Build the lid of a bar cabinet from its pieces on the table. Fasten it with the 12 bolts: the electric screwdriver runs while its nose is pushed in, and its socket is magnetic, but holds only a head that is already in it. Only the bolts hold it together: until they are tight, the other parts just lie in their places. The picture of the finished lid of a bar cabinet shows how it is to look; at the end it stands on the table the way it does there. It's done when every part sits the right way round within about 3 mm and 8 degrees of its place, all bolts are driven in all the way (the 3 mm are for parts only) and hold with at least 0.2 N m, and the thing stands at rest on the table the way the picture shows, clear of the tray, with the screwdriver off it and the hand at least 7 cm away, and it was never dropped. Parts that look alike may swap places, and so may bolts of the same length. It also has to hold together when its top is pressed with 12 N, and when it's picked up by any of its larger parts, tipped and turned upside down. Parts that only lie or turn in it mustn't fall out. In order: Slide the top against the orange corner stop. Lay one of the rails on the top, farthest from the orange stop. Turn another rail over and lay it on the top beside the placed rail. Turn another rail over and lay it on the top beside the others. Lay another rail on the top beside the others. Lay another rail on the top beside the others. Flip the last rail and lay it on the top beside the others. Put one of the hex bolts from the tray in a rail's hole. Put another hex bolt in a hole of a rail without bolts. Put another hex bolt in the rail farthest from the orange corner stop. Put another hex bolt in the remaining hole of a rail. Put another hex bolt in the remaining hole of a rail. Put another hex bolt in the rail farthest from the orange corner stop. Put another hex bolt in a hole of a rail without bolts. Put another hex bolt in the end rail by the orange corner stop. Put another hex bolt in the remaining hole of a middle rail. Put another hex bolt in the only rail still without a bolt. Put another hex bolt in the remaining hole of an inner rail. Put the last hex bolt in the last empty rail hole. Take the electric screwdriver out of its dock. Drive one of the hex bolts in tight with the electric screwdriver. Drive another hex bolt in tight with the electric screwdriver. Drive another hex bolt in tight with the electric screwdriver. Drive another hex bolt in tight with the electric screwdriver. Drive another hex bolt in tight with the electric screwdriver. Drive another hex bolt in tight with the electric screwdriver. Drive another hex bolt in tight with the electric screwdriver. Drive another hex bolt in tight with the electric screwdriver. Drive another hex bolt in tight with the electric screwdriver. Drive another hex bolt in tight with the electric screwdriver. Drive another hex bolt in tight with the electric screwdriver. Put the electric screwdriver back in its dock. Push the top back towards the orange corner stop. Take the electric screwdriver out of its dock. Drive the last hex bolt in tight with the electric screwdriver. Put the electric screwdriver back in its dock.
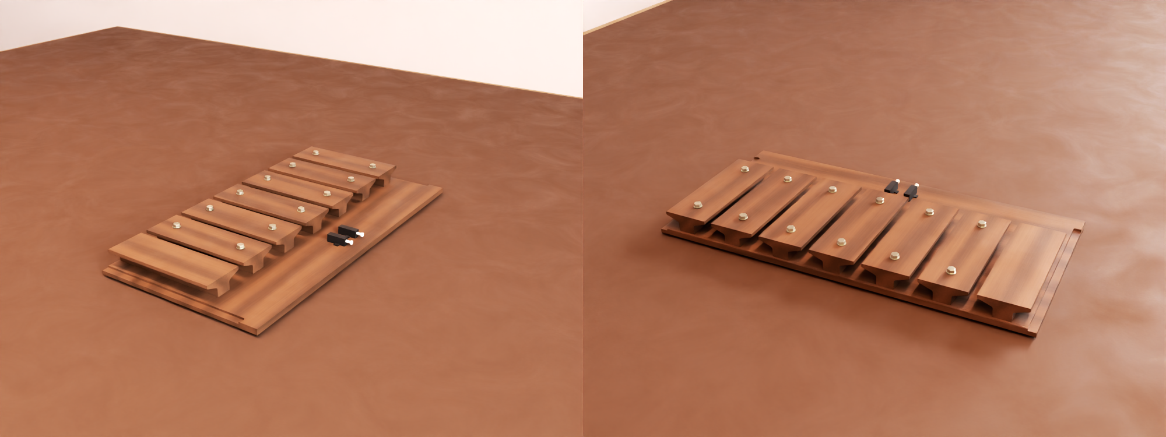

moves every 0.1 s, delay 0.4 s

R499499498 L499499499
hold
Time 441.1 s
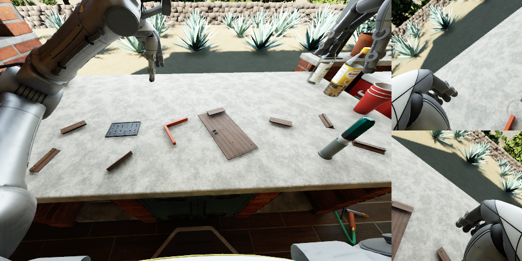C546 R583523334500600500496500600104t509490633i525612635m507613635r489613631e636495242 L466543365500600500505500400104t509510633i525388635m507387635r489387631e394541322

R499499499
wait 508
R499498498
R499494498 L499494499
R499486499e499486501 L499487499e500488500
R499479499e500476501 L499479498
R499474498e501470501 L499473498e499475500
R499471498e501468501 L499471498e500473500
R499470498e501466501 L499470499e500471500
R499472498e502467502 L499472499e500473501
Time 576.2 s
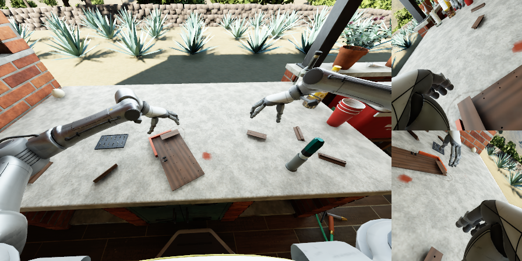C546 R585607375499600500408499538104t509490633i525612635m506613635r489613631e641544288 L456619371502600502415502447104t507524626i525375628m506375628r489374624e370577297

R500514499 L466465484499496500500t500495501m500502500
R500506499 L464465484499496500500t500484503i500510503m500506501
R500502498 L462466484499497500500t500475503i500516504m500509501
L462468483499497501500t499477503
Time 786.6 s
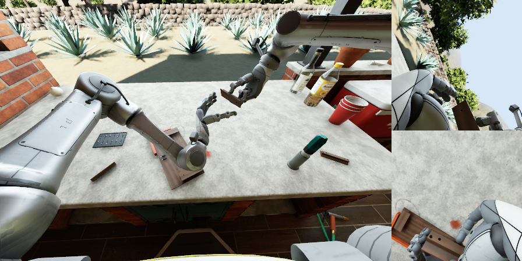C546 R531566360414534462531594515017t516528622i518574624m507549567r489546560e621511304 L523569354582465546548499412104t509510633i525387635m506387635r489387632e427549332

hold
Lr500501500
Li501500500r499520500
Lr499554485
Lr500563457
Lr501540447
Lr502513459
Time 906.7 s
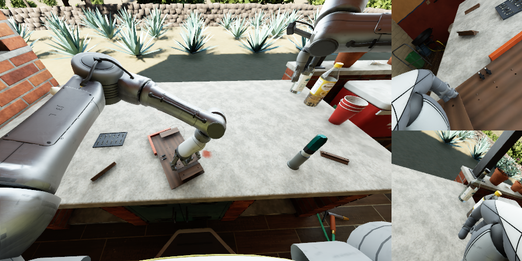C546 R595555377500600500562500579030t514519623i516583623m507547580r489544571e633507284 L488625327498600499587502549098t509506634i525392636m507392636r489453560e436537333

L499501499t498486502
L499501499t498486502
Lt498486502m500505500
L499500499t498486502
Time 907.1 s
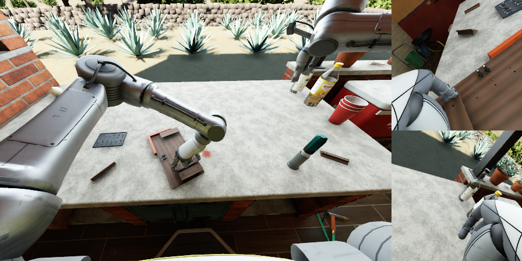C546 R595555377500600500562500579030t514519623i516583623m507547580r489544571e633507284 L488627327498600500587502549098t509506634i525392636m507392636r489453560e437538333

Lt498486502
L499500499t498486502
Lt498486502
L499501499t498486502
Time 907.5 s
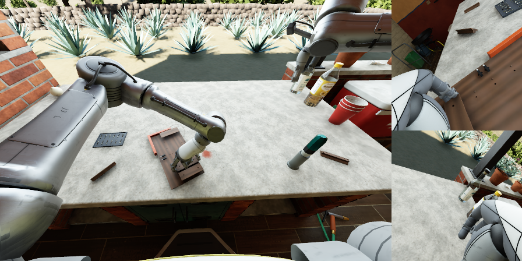C546 R595555377500600500562500579030t514519623i516583623m507547580r489544571e633507284 L488628327498600500587502549098t509506634i526392636m507393636r489453560e437539333

L500501499t498486502
L500501499t498486502i500505501
Lt498486502
Lt498487501
L499500499t500487502i499505501m500503500
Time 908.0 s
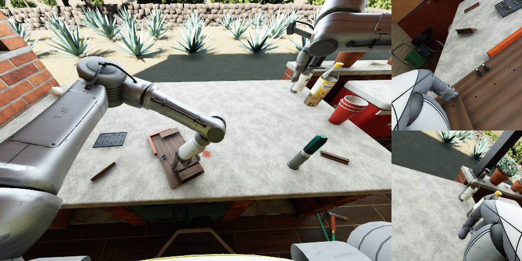C546 R595555377500600500562500579030t514519623i516583623m507547580r489544571e633507284 L488628327498600500587502549098t509506634i526392636m507393636r489453560e437539333

Lt500487502
Lt500487502
Lt500486502i500504501
Lt500486502
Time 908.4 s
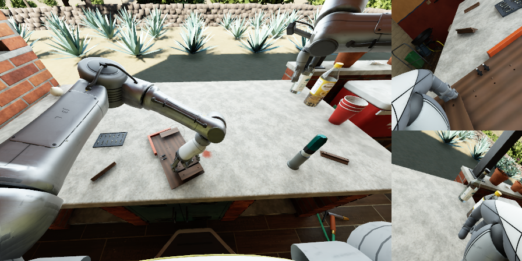C546 R595555377500600500562500579030t514519623i516583623m507547580r489544571e633507284 L488629327497600500587502549094t510504634i526393637m507394636r489453560e437540333

Lt500486502
Lt500487502
Lt500487502
Lt500487502
Lt500487502
Lt500487502
Lt500487502
Lt500487502
Lt500487502
Lt500487502
Lt500487502m499503500
Lt500493501i500502501m500502500
Lt500499500i500501500m500501500
Lt500501500i500501500m500499500
Li500501500
Lt500501500m500499500
Lm500498500
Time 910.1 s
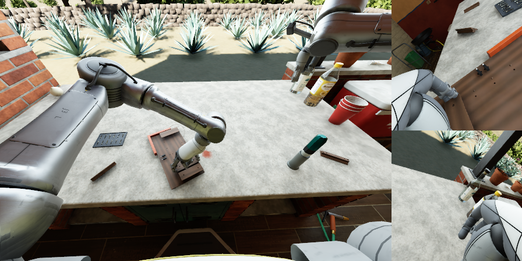C546 R595555377500600500562500579030t514519623i516583623m507547580r489544571e633507284 L488629327498600500587502549095t510504635i526393637m507393636r489453560e437540333

Li500502501
hold
Li500501500
L499499499
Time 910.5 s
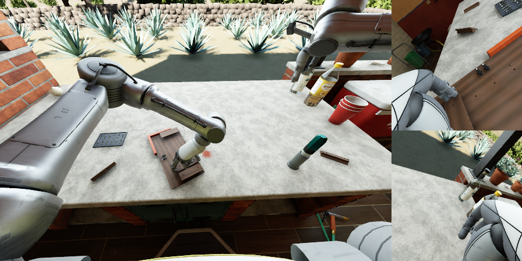C546 R595555377500600500562500579030t514519623i516583623m507547580r489544571e633507284 L488629327498600500587502549098t509506634i526393636m507392636r489453560e437540333

Li500501500
L498500499
L498500498499500501500t500499500i500498499m500499500r500501502
L499498499498500503500i500497499
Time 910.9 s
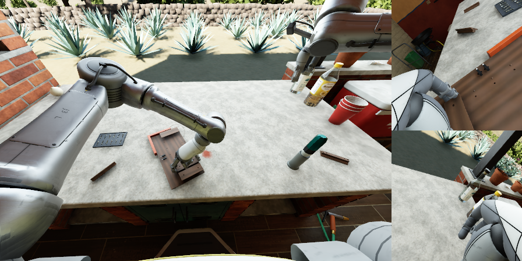C546 R595555377500600500562500579030t514519623i516583623m507547580r489544571e633507284 L488629327498600500587502549099t509507634i526394637m507391636r489453560e437540333

L500497499497500505500i500495499
L501496500497500507500t500498501
L501496501497500506500t500498501i500495499
L503497501498500503500t500497501i500498500
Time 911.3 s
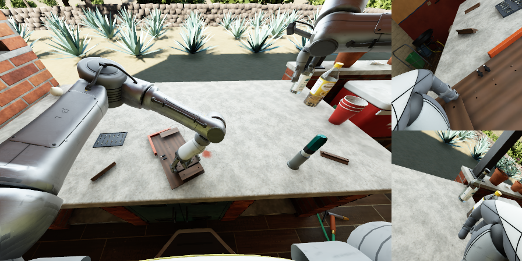C546 R595555377500600500562500579030t514519623i516583623m507547580r489544571e633507284 L487629326496600499587504549099t509509633i526396637m507390636r489454561e437540333

L503496501
L502494500t500501500m500498500r500501502
L500491499i500498499r500501503e506490499
L500488499t500503499i500496499r500501505e509479498
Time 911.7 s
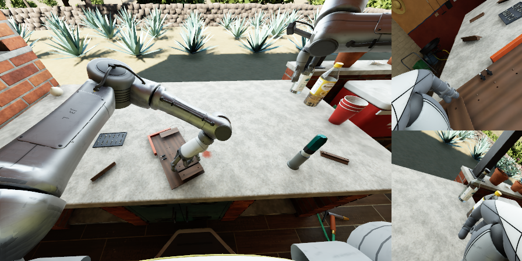C546 R595555377500600500562500579030t514519623i516583623m507547580r489544571e633507284 L487627327488599494586513549101t509507634i526391636m507390636r489454562e442540333

L499486499m500499499r500501505e508478497
L499487499t500502499i500495498r500501505
L499491499
Lt500501500r500500502
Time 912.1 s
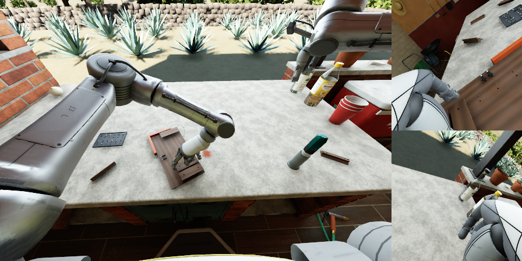C546 R595555377500600500562500579030t514519623i516583623m507547580r489544571e633507284 L488624327488599494586514549101t509508634i526394637m507388636r489455565e444537333

L499499499500500501500i500496499
hold
hold
L499499499
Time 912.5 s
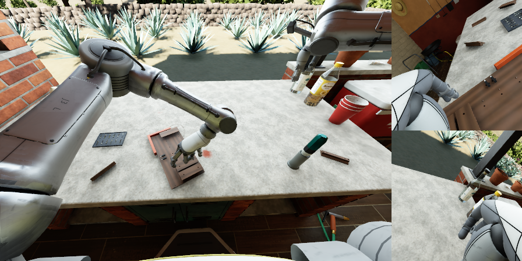C546 R594555377500600500562500579030t514519623i516583623m507547580r489544571e633507284 L489619327488599494586514549104t509510633i525392636m507388635r489456570e445530332

hold
hold
hold
hold
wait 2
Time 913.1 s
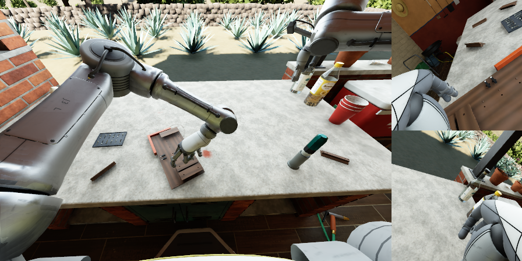C546 R595555377500600500562500579030t514519623i516583623m507547580r489544571e633507284 L488619327487599494586514549104t509510633i525388635m507387635r489456571e446530332

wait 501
R502501497 L499496499
R506504496i500499500 L498493500500498499500
R512508492500499500500 L494491501501494499500
R518513487 L490490503503491499500
R526519481501498501500t500502500i500498500e516509475 L486487504503487499500
R531524477501498501500t500505499i500495499m500500497r500500497 L483485505503483498500
R534527476501498501500t500508498i501492498 L482486506504482498500
R535528477500497501500t500507499i501494499m500500496r500500497 L481487507504482498500e474488495
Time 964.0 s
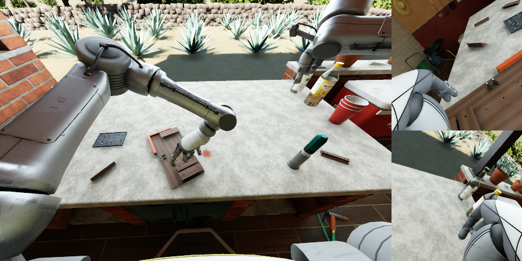C546 R598557376500600500561500579030t514519623i516582623m507547580r489544571e635508281 L487617327488599494584513552104t509510633i525388635m507387635r489456571e443528331

R535528478500497501500t499497500i499504501m500500503r500500502 L482486507504482498500
R534529478501498501500t499497501i499504502 L483486506504482498500
R533529478501498501500t499496500i499505501 L483486505504482498500
R533530479501498501500t500498500 L482486505504482498500
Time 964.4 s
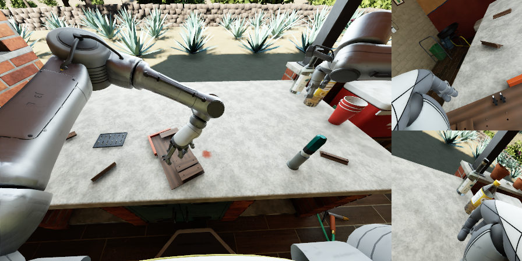C546 R611569367499600501559500581022t515523622i517577622m507547578r489544569e643514268 L481613330491600497570508571104t509510633i525388635m507387635r489456571e432524331

R533531479501498501500i500501500 L482486506504483498500e476488491
R533531479501498501500 L483486506504483498500
R534532480501498501500 L483486506504482498500
R534533481501498501500 L482487505503482498500
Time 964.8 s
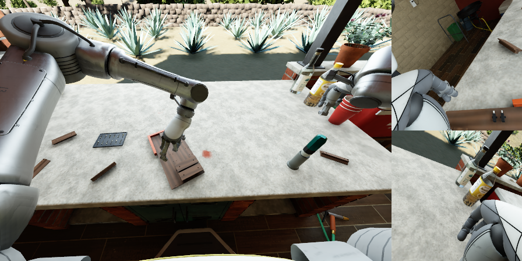C546 R626582358497600501556500583025t515522622i517579623m507547580r489544571e647519252 L474606333494600502548501588104t509510633i525388635m507387635r489456571e420518327

R532533481501498500500e501505489 L482487505503482498500e477491486
R532534480501498500500 L482487504504482498500
R531534481501498501500 L482487504504482498500
R529534481501498501500 L482486505504483498500
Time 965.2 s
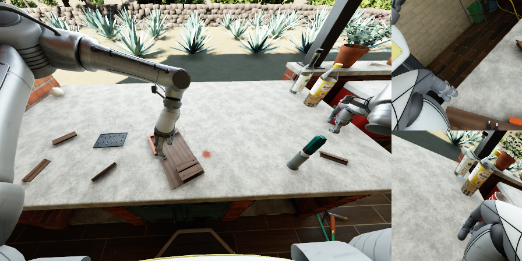C546 R639595351496600502553500585027t515521622i517580623m507547581r489544571e648521242 L467602336496600506526495596104t509510633i525388635m507387635r489456571e408514322

R522532486 L482487506504483498500e480491484
R513529490 L482488506504482498500
R505522495 L482488505504482498500
R501513498 L481487505504482498500
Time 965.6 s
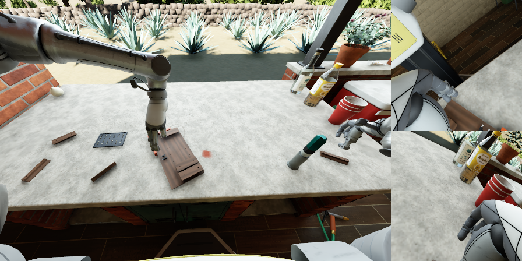C546 R656612342494600503550501587027t515521622i517580623m507547581r489544571e648521238 L459595339497599512495488599104t509510633i525388635m507387635r489456571e397509315

R499505499 L481487506504482498500
L482488506504482498500e484494482
L482489505504483499500
L483488505504483499500
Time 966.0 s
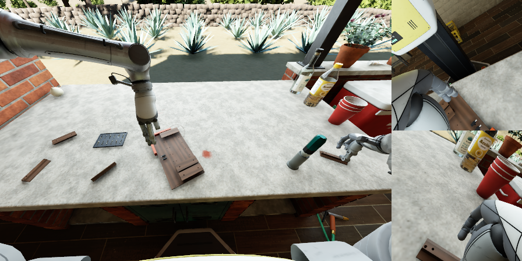C546 R662625337494600503549500587027t515521622i517580623m507547581r489544571e649523242 L451590341496599517468483593104t509510633i525388635m507387635r489456571e387506307

L483489505504482498500
L483489505505482498500
L483489506505482498500e487495481
L483489506504482498500
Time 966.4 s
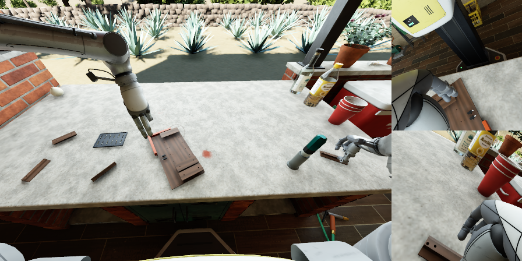C546 R662627337494600503549500587027t515521622i517580623m507547581r489544571e649523243 L444585344493598521444479580104t509510633i525388635m507387635r489456571e379503298

L483490506504483498500
L483490507505483498500
L483491507505482498500
L483491505504482498500e492497483
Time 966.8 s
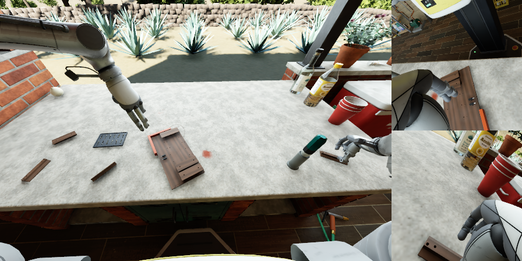C546 R663626338494600503549500587027t515521622i517580623m507547581r489544571e649523243 L437580347489596525424476560104t509510633i525388635m507387635r489456571e372502289

L483490505504482498500
L484490505505483498500
L484491505505483498500
L483492505504482498500
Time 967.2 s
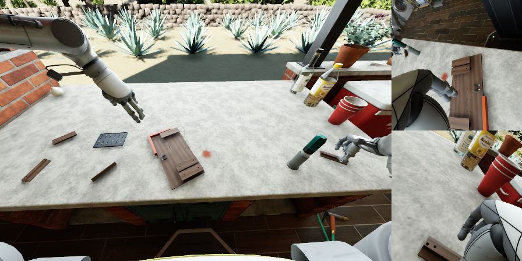C546 R663627338494600503549500587027t515521622i517580623m507547581r489544571e649523243 L430576351485595527410475535104t509510633i525388635m507387635r489456571e367501281

L483491506504482498500
L483490506505482499500e495498487
L483491506505482499500
R500499499 L483491507505483498500
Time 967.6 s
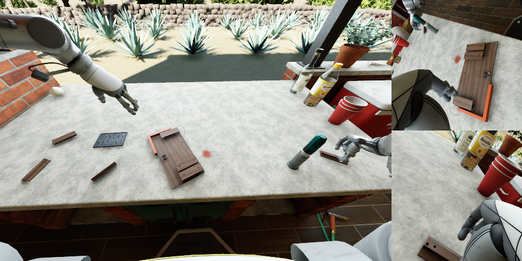C546 R663626338494600503549500587027t515521622i517580623m507547581r489544571e649523243 L423572353480594528403477508104t509510633i525388635m507387635r489456571e363501273

L483491507504483498500
L483491507504482498500
L483491506505482498500
L483491505505482499500
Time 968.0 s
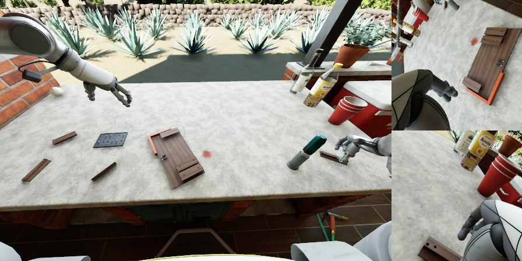C546 R663627338494600503549500587027t515521622i517580623m507547581r489544571e649523243 L416569357474593527404479480104t509510633i525388635m507387635r489456571e360501267

L483492505505482499500e498500493
L483492506505483498500
L483492507504483498500
L483493506504482499500
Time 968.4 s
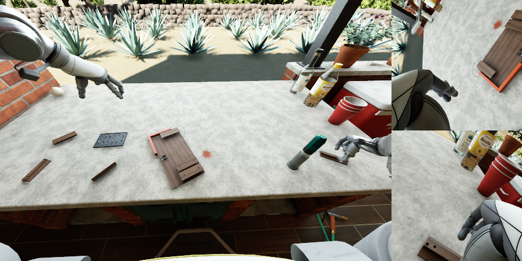C546 R663627338494600503549500587027t515521622i517580623m507547581r489544571e649523243 L409565360471592525411484457104t509510633i525388635m507387635r489456571e358502262

L483492506505482499500
L483491506505482498500
L484491506504482498500
L485492506504483499500
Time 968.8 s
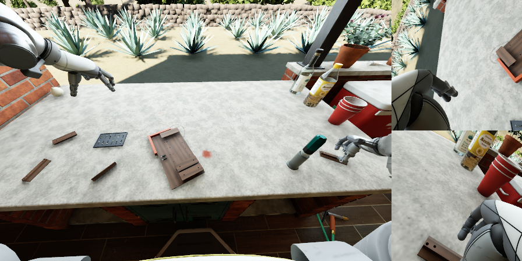C546 R663627338494600503549500587027t515521622i517580623m507547581r489544571e649523244 L402562363467591523426490434104t509510633i525388635m507387635r489456571e357503260

L488493505504487500500
L492495502503492500500
L496498500
L498500499500499500500
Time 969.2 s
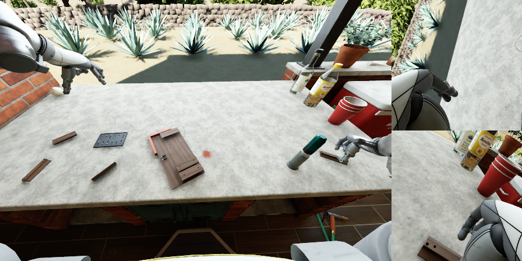C546 R663627338494600503549500587027t515521622i517580623m507547581r489544571e649523244 L394558366463591518450497414104t509510633i525388635m507387635r489456571e356504259

hold
hold
hold
hold
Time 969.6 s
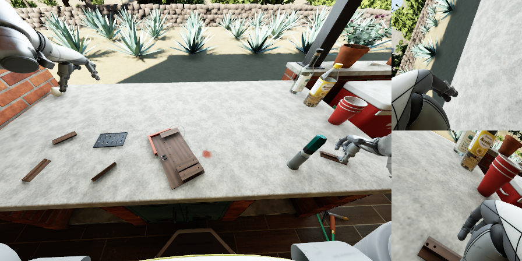C546 R663627338494600503549500587027t515521622i517580623m507547581r489544571e649523243 L391556368462591516462501407104t509510633i525388635m507387635r489456571e356504259

hold
L499499499
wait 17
R500502499500499500500
R500506499
R500511499
R500514498
